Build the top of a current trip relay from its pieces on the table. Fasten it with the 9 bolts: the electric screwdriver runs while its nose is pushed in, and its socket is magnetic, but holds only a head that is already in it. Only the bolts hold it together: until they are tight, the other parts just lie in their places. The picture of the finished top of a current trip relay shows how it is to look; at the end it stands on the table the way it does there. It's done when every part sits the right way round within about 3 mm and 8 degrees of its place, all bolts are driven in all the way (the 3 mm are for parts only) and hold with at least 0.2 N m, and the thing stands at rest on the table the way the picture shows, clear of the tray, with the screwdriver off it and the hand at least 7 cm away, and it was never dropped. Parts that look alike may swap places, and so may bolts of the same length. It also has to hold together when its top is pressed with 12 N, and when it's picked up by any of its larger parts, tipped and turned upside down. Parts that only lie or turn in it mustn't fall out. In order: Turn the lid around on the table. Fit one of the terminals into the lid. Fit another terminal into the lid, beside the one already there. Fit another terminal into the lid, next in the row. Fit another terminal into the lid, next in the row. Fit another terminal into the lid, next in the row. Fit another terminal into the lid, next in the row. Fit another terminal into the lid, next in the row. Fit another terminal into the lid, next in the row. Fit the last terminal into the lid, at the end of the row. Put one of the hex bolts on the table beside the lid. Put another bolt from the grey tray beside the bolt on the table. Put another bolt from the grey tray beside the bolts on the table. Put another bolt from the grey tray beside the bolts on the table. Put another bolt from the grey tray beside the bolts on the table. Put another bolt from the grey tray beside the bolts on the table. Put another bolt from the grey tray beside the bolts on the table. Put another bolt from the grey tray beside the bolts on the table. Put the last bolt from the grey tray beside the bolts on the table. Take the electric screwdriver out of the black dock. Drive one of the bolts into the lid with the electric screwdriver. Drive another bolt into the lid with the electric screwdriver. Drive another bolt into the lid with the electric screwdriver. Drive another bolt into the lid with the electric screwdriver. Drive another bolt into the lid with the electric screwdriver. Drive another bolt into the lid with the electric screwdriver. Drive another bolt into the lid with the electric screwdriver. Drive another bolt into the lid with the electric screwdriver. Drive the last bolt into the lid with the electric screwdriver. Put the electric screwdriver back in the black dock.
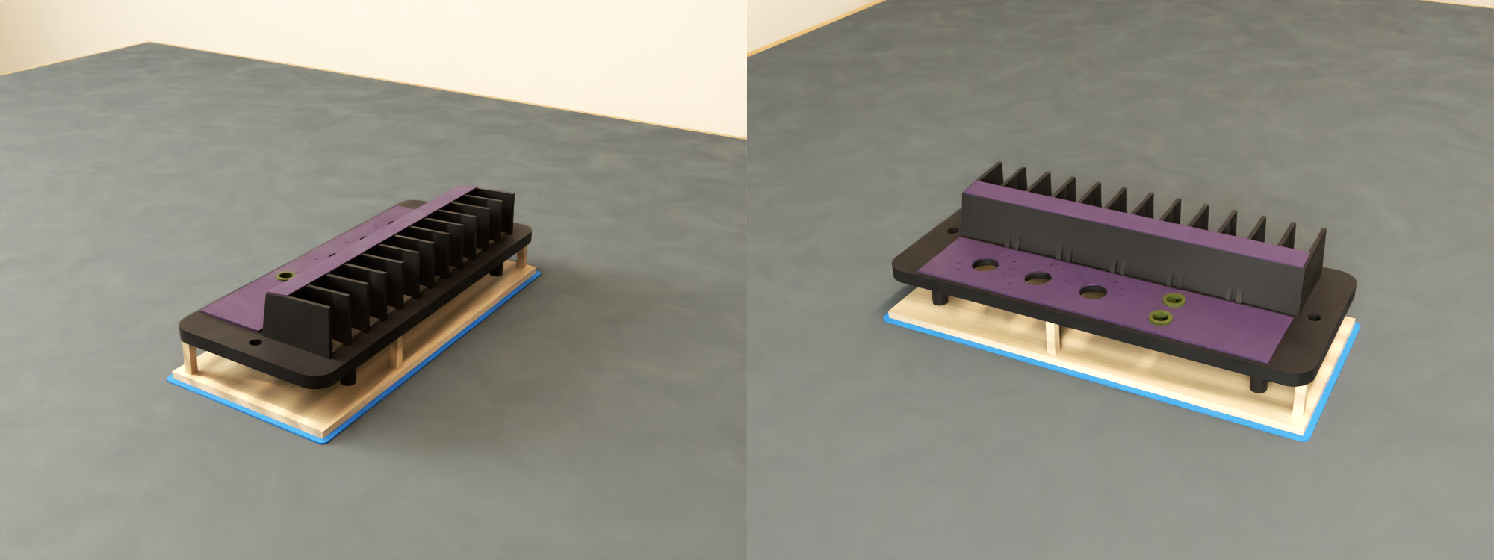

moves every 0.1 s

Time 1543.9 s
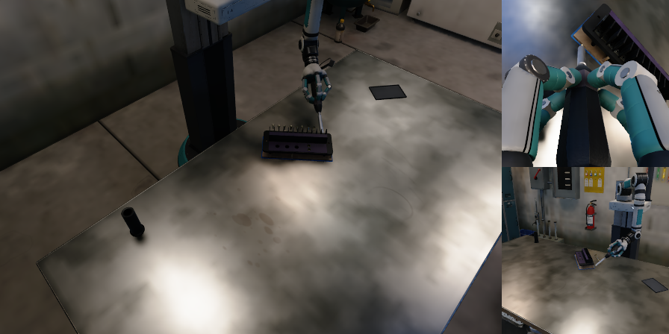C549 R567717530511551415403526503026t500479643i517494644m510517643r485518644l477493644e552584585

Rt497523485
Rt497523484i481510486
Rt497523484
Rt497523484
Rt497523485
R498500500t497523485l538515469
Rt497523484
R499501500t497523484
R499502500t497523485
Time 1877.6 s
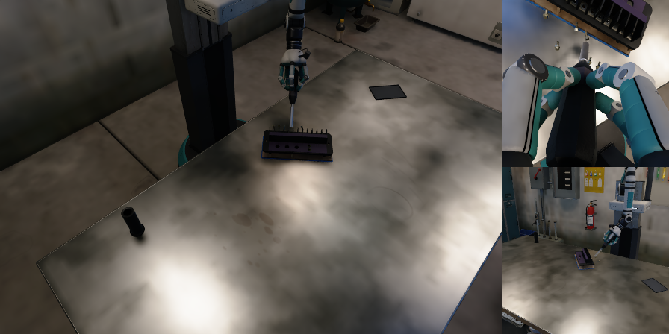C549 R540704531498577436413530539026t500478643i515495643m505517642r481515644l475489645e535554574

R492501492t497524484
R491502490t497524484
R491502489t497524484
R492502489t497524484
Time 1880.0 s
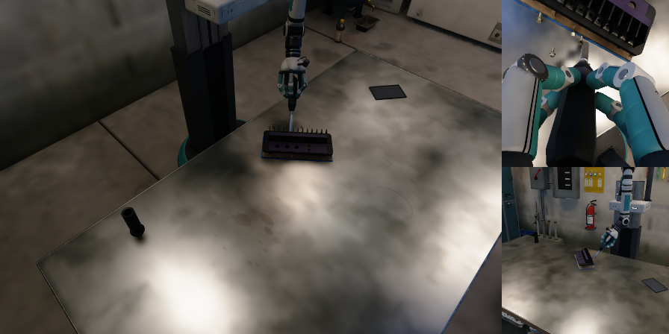C549 R540709526498577436413530539026t500478643i515495643m505517642r481515644l475489645e537559568

Rt497524484
R498497500t497524484
R497493500t497524484
R496491500t497524484
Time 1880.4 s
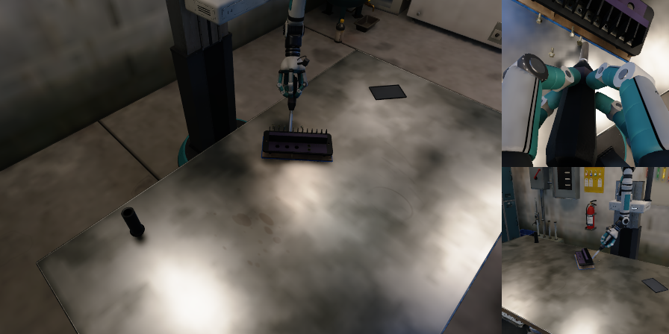C549 R539708526498577436413530539026t500478643i515495643m505517642r481515644l475489645e536559568

R497491501t497524484
R499493500t497524484
R499495500t497524484
Rt497524484
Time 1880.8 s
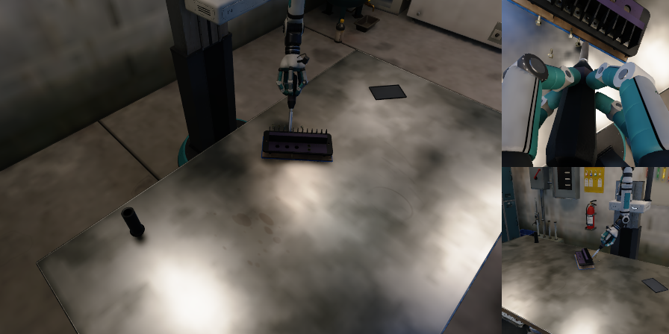C549 R539706526498577436413530539026t500478643i515495643m505517642r481515644l475489645e534556568

Rt497524484
Rt497524484
Rt497524484
R500500504498500501500t497524484
R502503508496499502500t497524484
R504507515493497503500t497524484
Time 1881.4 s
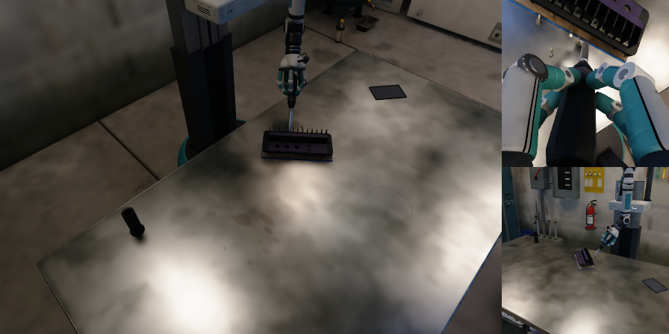C549 R540707527497575434412530538026t500478643i515495643m505517642r481515644l475489645e537558570

R506511522489496505500t497524484
R508514525487496506500t497524484
R509515525487495506500t497524484
R507512520489496505500t497524484
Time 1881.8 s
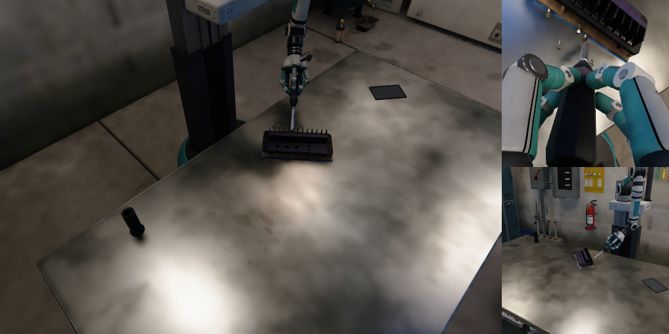C549 R543713537496563422408528527026t500478643i515495643m504517642r481515644l475489645e548572585

R503508514492497504500t497524484
R501503507t497524484
R499500503t497524484
Rt497524484
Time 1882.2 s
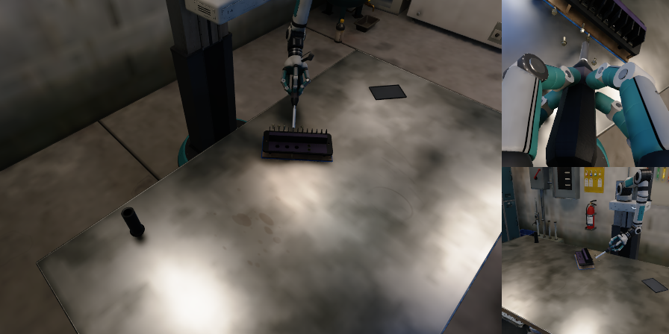C549 R544715541496557418406527522026t500478643i515495643m504517642r481515644l475489645e551578592

Rt497524484
Rt497524484
Rt497524484
Rt497524484
R499499500t497524484
Rt497524484
Rt497524484
R499498500t497524484
Rt497524484
Rt497524484
Rt497524484
Rt497524484
Rt497524484
Rt497524484
Rt497524484m490474481
Rt497524484l538518468
Rt497524484
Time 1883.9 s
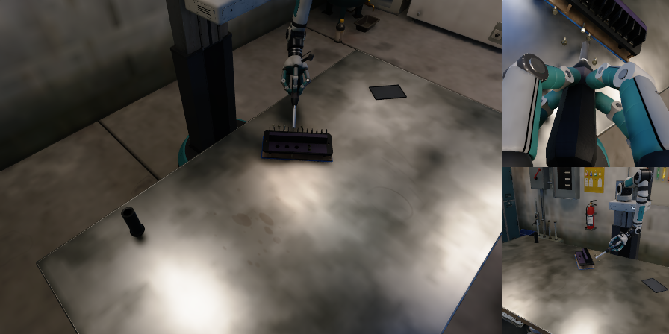C549 R544715541496557418406527522026t500478643i515495643m505517642r481515644l475489645e551578592

Rt497524484
Rt497524484r521467469
Rt497524484
Rt497524484
Rt497524484
Rt497524484
Rt497524484
Rt497524484
Rt497524484
Rt497524484
Rt497524484
Rt497524484
Rt497524484
Rt497524484
Rt497524484
Rt497524484
Rt497524484
Rt497524484
Rt497524484
Rt497524484
Rt497524484
Rt497524484
Rt497524484
Rt497524484
R495498497500498500500t497524484
R489497493500494500500t497524484
R485497489501492500500t497524484l538517469
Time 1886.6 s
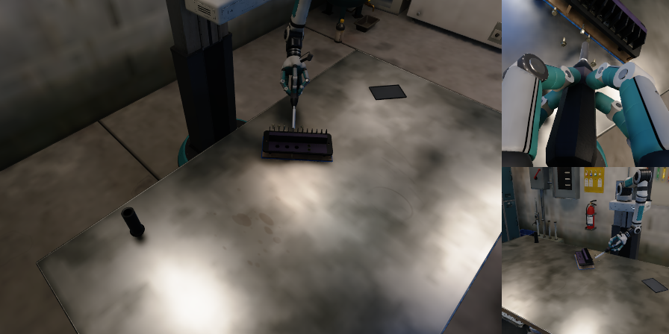C549 R543715539500557418405526519026t500478643i515495643m505517642r481515644l475489645e551578590

R484497488501492500500t497524484
R489498491501494500500t497524484r522466469
R494500495t497524484l538517468
R498500498t497524484
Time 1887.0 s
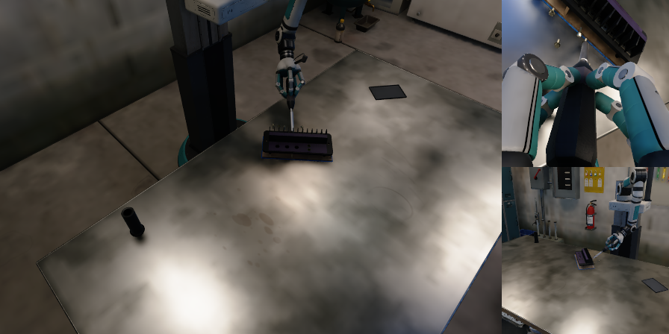C549 R539715535506558419404526511026t500478643i515495643m505517642r481515644l475489645e550578583

Rt497524484
Rt497524484
Rt497524484
Rt497524484
Rt497524484
Rt497524484
R499499500t497524484
Rt497524484
R499499500t497524484
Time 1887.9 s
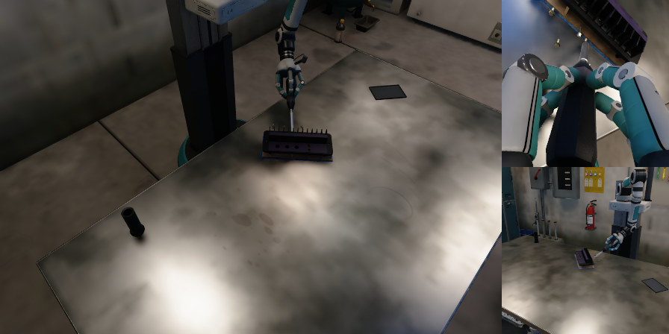C549 R539715535506558419404526511026t500478643i515495643m505517642r481515644l475489645e550578583

R499499500t497524484
Rt497524484
Rt497524484
Rt497524484
Rt497524484r521466469
Rt497524484
Rt497524484
R499499499t497524484
Rt497524484
R499499499t497524484
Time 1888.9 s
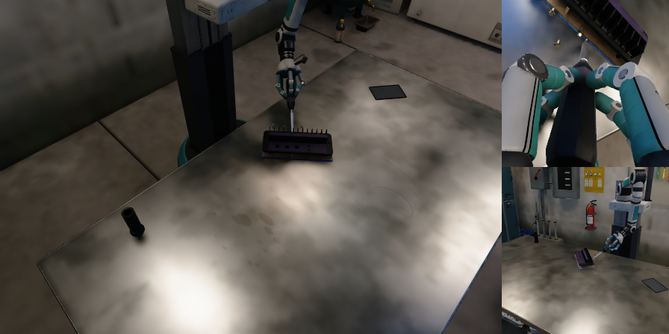C549 R539715535506558419404526511026t500478643i515495643m505517642r481515644l475489645e550578583

R499500499t497524484
R499500498t497524484
R499500498t497524484
Rt497524484
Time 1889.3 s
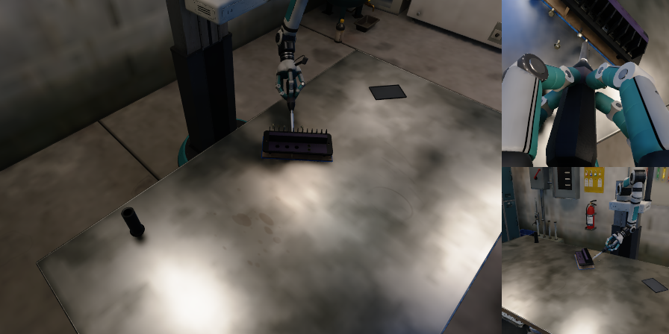C549 R539716534506558419404526511026t500478643i515495643m505517642r481515644l475489645e550579582

R499499499t497524484
R499499499t497524484
R499500498t497524484
Rt497524484
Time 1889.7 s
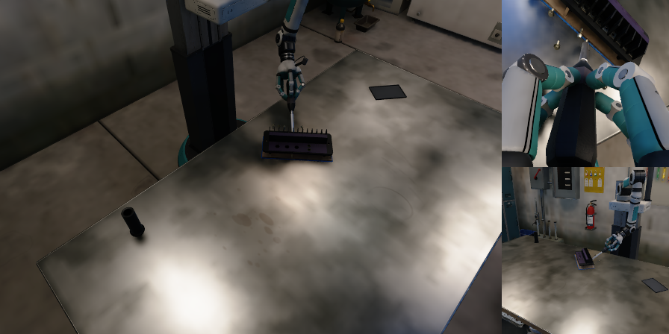C549 R539716533506558419404526511026t500478643i515495643m505517642r481515644l475489645e550579581

R498500499t497524484
R498500498t497524484
R499500498t497524484r521467469l538517469
Rt497524484
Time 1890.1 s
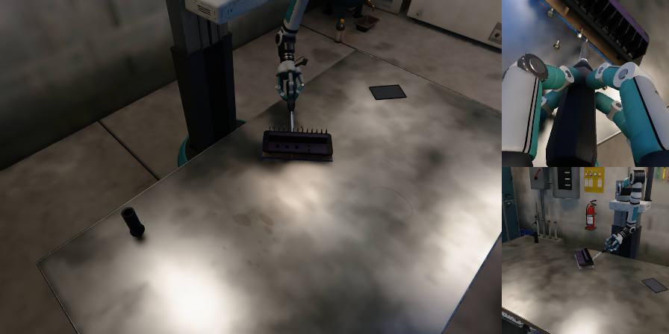C549 R539716533506558419404526511026t500478643i515495643m504517642r481515644l475489645e550580581

Rt497524484
Rt497524484
Rt497524484
Rt497524484
Rt497524484
Rt497524484
Rt497524484
Rt497524483
Rt497524483m490474480
Rt497524484
Rt497524484r521467470
Rt497524484
Rt497524484
Rt497524484
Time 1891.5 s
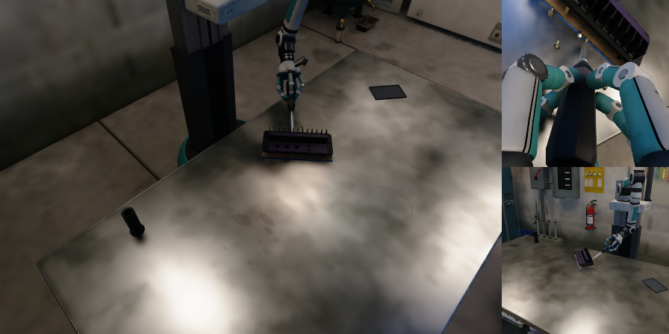C549 R539717533506558419404526511026t500478643i515495643m504517642r481515644l475489645e550580581

Rt497524484
Rt497524484
Rt497524484
Rt497524484
Rt497524484
Rt497524484
Rt497524484
Rt497524484
Rt497524484
Rt497524484
Rt497524484
Rt497524484
Rt497524484
Rt497524484
Rt497524484
Rt497524484
Rt497524484
Rt497524484
Rt497524484
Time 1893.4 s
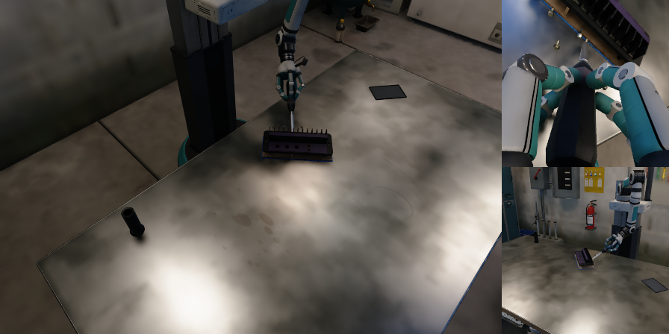C549 R539717533506558419404526511026t500478643i515495643m504517642r481515644l475489645e550580581

Rt497524484
Rt497524484
Rt497524484
Rt497524484
Rt497524484
Rt497524484
Rt497524484
Rt497524484
Rt497524484
Rt497524484
Rt497524484
Rt497524484
Rt497524484
Rt497524484
Rt497524484
R497499500t497524484
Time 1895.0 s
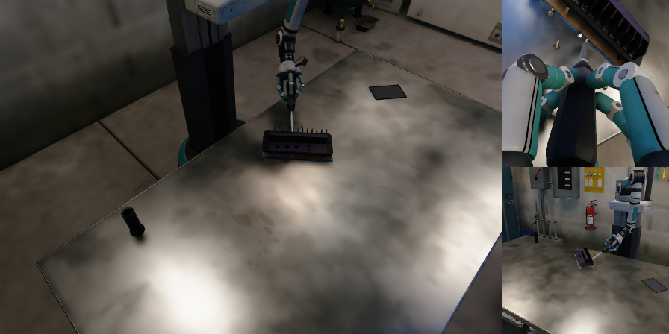C549 R539717533506558419404526511026t500478643i515495643m504517642r481515644l475489645e550580581

R497499501500500499500t497524484
R498499502t497524484r521466469
Rt497524484l538517468
R498499502t497524484
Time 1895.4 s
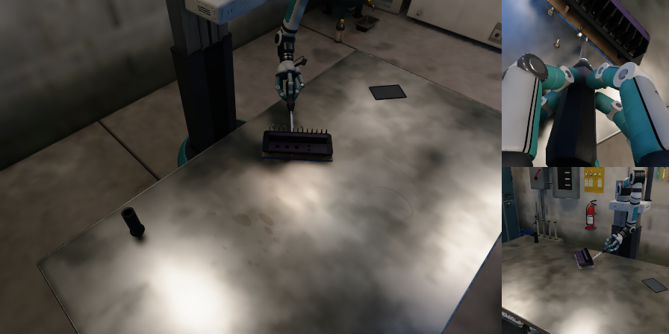C549 R539717533507558419404527511026t500478643i515495643m504517642r481515644l475489645e550580581

Rt497524484
Rt497524484r521467469
Rt497524484
Rt497524484
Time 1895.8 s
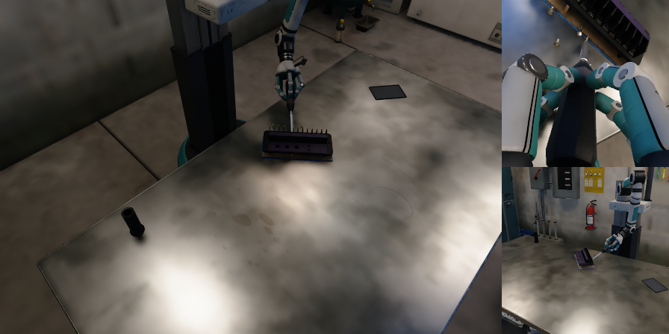C549 R539717534507558419404526511026t500478643i515495643m505517642r481515644l475489645e551580582

Rt497524484
Rt497524484
Rt497524484
Rt497524484
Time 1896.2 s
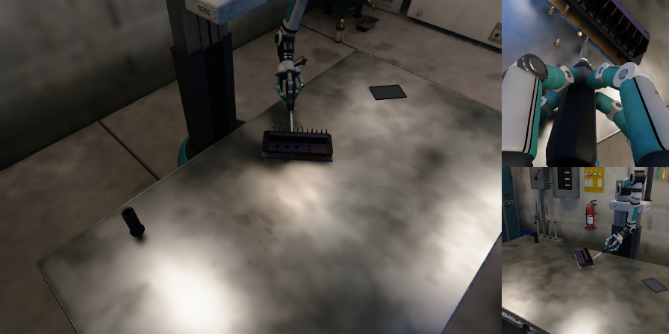C549 R539717534507558419404526511026t500478643i515495643m505517642r481515644l475489645e551580582

Rt497524484
Rt497524484
Rt497524484
Rt497524484
Rt497524484
Rt497524484
Rt497524484
Rt497524484
Rt497524484
Rt497524484
Rt497524484
Rt497524484
Rt497524484
Rt497524484
Rt497524484
Rt497524484
Rt497524484
Rt497524484
Rt497524484
Rt497524484r521466469
Rt497524484
Rt497524484
Rt497524484
Rt497524484
Rt497524484
Rt497524484
Rt497524484
Rt497524484
Rt497524484
Rt497524484
Rt497524484
Rt497524484
Rt497524484
Rt497524484
Rt497524484
Rt497524484
Rt497524484
Rt497524484
Rt497524484
Rt497524484
Rt497524484
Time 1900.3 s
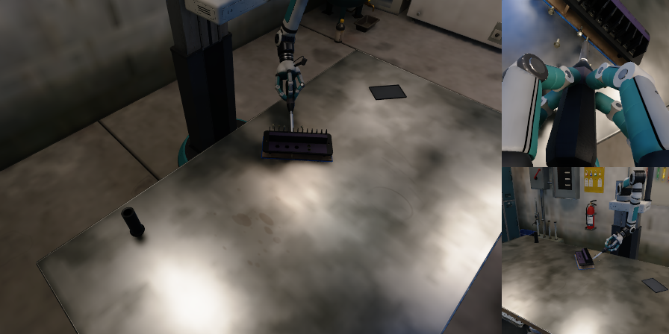C549 R539717534507558419404526511026t500478643i515495643m504517642r481515644l475489645e551580582

R499498499t497524484
Rt497524484
R499499499t497524484
R499499499t497524484
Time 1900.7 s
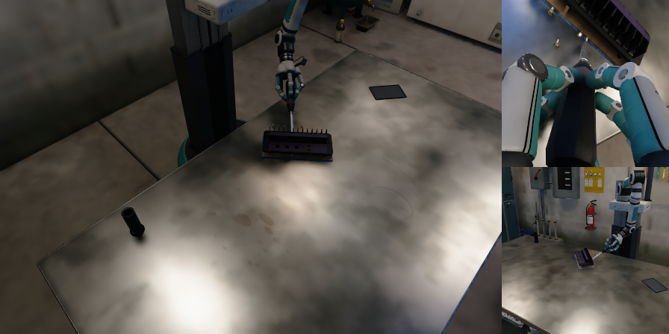C549 R539717533507558419404526511026t500478643i515495643m504517642r481515644l475489645e550580581

R499500499t497524484
R499500499499500500500t497524484r521467469
R499501500498500500500t497524485l538517469
R499502500497500500500t497523485
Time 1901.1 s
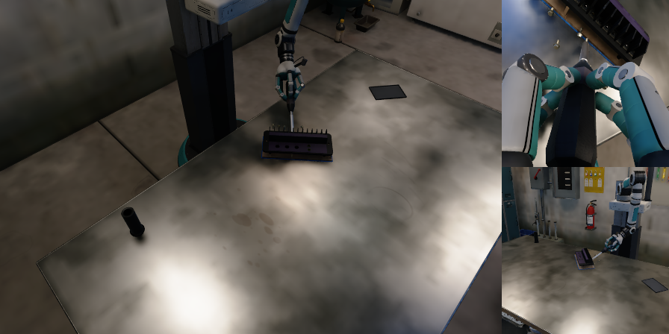C549 R539717534507557418404527511026t500478643i515495643m504517642r481515644l475489645e551581582

R498503500t497524484
R498502500498500499500t497524484
R498500499499500499500t497524485
Rt497524484
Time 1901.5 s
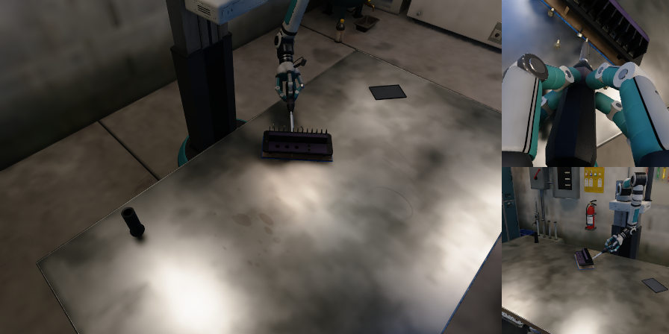C549 R539718534507555417404527510026t500478643i515495643m504517642r481515644l475489645e552583583

Rt497524484
Rt497524484
Rt497524484
Rt497524484
Rt497524484
Rt497524484
Rt497524484
Rt497524484
Rt497524484
Rt497524484
Rt497524484
Rt497524484
Rt497524484
Rt497524484
Rt497524484
Rt497524484
Rt497524484
Rt497524484
Rt497524484
Rt497524484
Rt497524484
Rt497524484
Rt497524484
Rt497524484
Rt497524484
Rt497524484
Rt497524484
Rt497524484
Rt497524484
Rt497524484
Rt497524484
Rt497524484
Rt497524484i474509479
Rt497524484
Rt497524484
Rt497524485i474509480
Rt497524485
Rt497524485
Rt497524485
Rt497524484
Rt497524484
Rt497524484
Rt497524485
Rt497524485
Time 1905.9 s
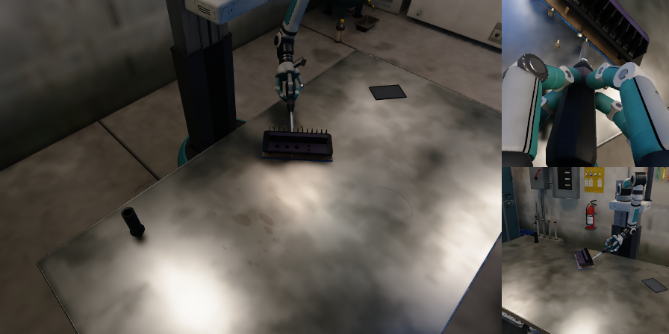C549 R539718534507555417404527510026t500478643i515495643m504517642r481515644l475489645e552583583

R498501499498500500500t497524485
Rt497524484
R499499498t497524485
Rt497524485
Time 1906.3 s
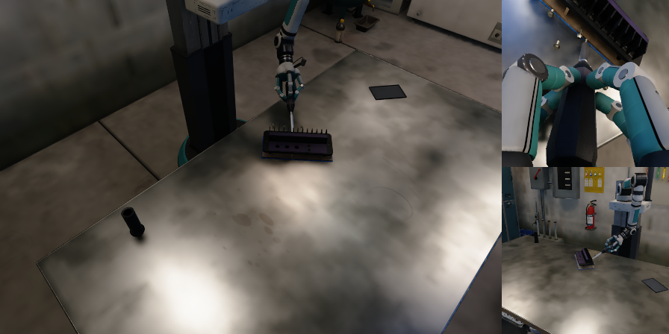C549 R539718534507554416404527509026t500478643i515495643m504517642r481515644l475489645e552584583

R499498497t497524485r521467470
R499498497t497524484
R499497497t497524484
Rt497524484i474508480
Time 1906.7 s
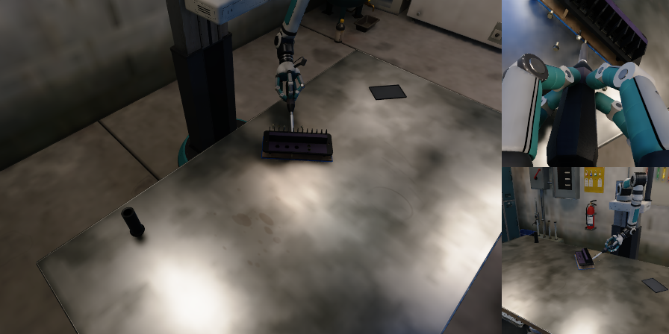C549 R539717534507554416404527509026t500478643i515495643m504517642r481515644l475489645e552583583

Rt497524484
Rt497524484
Rt497524484
Rt497524484
Rt497524484
Rt497524484
Rt497524484
Rt497524484
Rt497524484
Rt497524484
Rt497524484
Rt497524484
Rt497524484
Rt497524484
Rt497524484
Rt497524484
Rt497524484i473509479
Rt497524484
Rt497524484
Rt497524484
Rt497524484
Rt497524484
Rt497524484
Rt497524484
Rt497524484
Rt497524484
Rt497524484
Rt497524484
Rt497524484m490475481
Rt497524484
Rt497524483
Rt497524484
Rt497524484
Rt497524484r521467471
Rt497524484
Rt497524484
Rt497524484
Rt497524484l537518469
Rt497524484
Rt497524484
Rt497524484
Rt497524484
Rt497524484
Rt497524484
Rt497524484
Rt497524484
Rt497524484
Rt497524484
R498498498t497524484
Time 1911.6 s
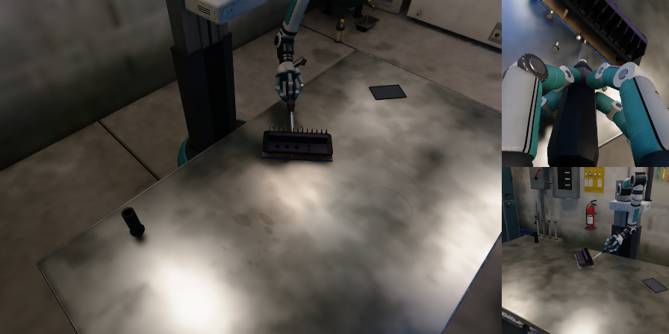C549 R539717533507554416404527509026t500478643i515495643m504517642r481515644l475489645e552583583

R498497498t497524484
R499497498t497524484
R499497498t497524484
R499497498t497524484
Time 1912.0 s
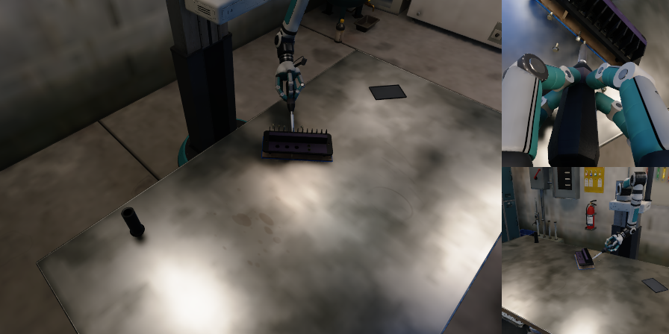C549 R539717533507554416404527509026t500478643i515495643m505517642r481515644l475489645e551582582

R498497498t497524484
R498497498t497524484r520468472l537517470
Rt497524484
Rt497524484
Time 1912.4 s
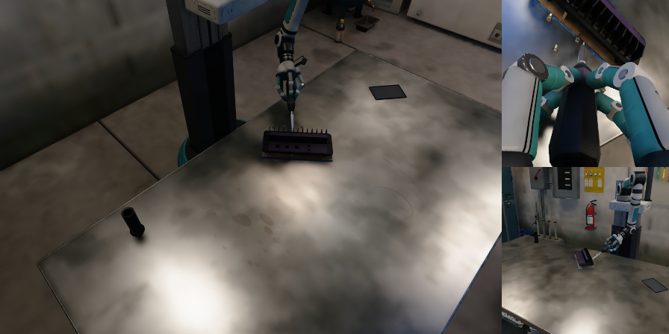C549 R539716533507555417404527509026t500478643i515495643m505517642r481515644l475489645e551582582

Rt497524484
Rt497524484i473509478
Rt497524484
Rt497524484
Rt497524484
Rt497524484
Rt497524484
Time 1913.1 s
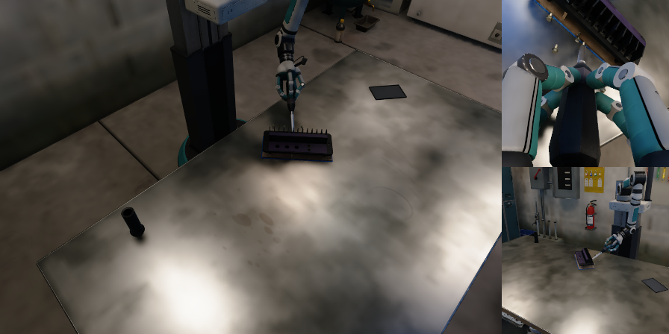C549 R539716533507555417404527509026t500478643i515495643m505517642r481515644l475489645e551582582

Rt497524484
Rt497524484
Rt497524484
Rt497524484
Rt497524484
Rt497524484
Rt497524483
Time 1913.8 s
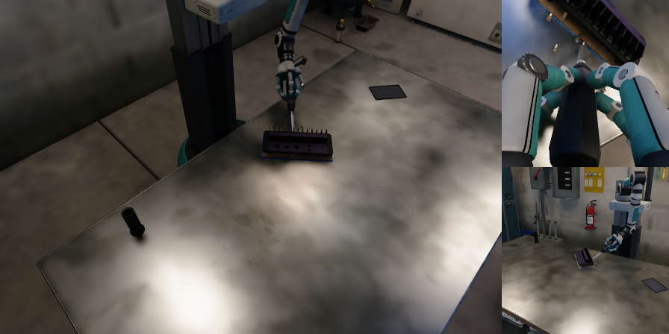C549 R539716533507555417404527509026t500478643i515495643m505517642r481515644l475489645e551582582

Rt497524483
Rt497524483
Rt497524484i472509478r521468472
Rt497524483
Rt497524483
Rt497524483
Rt497524483i472509477
Rt497524483
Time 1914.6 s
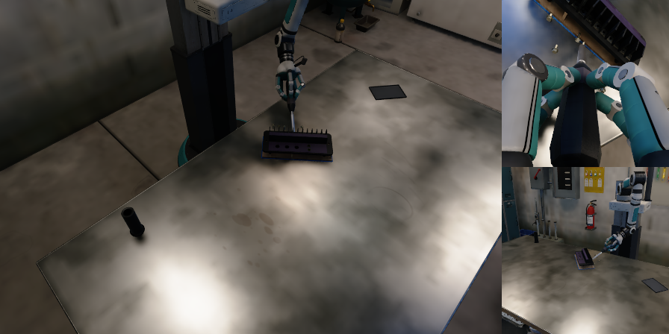C549 R539716533508555417404527509026t500478643i515495643m505517642r481515644l475489645e551582582

Rt497524484
Rt497524484
Rt497524484
Rt497524484
Rt497524484
Rt497524484
Rt497524484m489474480
Rt497524484
Rt497524484l537517471
Rt497524484
Rt497524484
Rt497524484
Rt497524484
Rt497524484
Rt497524484
Rt497524484
Rt497524484
Rt497524484
Rt497524484
Rt497524484
Rt497524484
Rt497524484
Rt497524484
Rt497524484r520468472
Rt497524484
R498498498t497524484
Rt497524484i472509476
R498498498t497524484
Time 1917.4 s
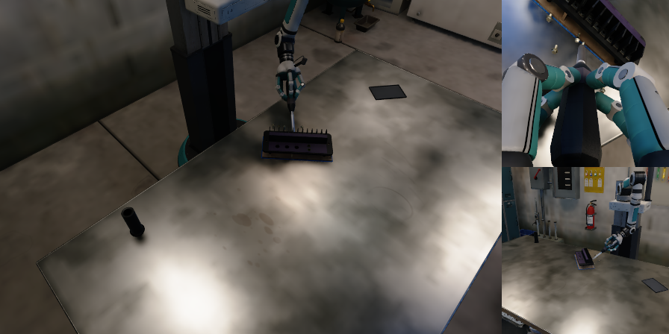C549 R539716533508555417404527509026t500478643i515495643m505517642r481515644l475489645e551581582

R498498498t497524484
R498497498t497524483
R498497498t497524483
R498498498t497524483
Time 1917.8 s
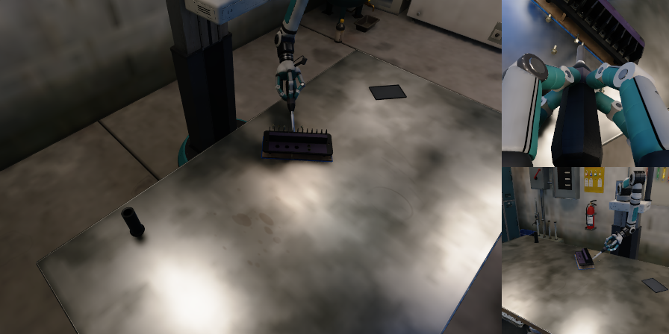C549 R539715532507555417404527509026t500478643i515495643m505517642r481515644l475489645e551581581

Rt497524484r520468473
Rt497524484i471509476
Rt497524484
Rt497524484
Rt497524484
Rt497524484
Rt497524484
Rt497524484
Rt497524484
Rt497524484
Rt497524484l536517472
Rt497524484
Rt497524484
Rt497524484m489474479
Rt497524484
Rt497524484
Rt497524484i471509475
Rt497524484
Rt497524484
Rt497524484
Rt497524484
Rt497524484
Rt497524484
Rt497524484
Rt497524484
Rt497524484
Rt497524484
Rt497524484
Rt497524484
Rt497524484
Rt497524484
Rt497524484
Rt497524484
Rt497524484
Rt497524484
Rt497524484
Rt497524484
Rt497524484
Rt497524484l536517473
Rt497524484
Rt497524484
Rt497524484
Rt497524484
Rt497524484
Rt497524484
Rt497524484
Rt497524484r520469474
Rt497524484
R498499499t497524483i470509474r520469473
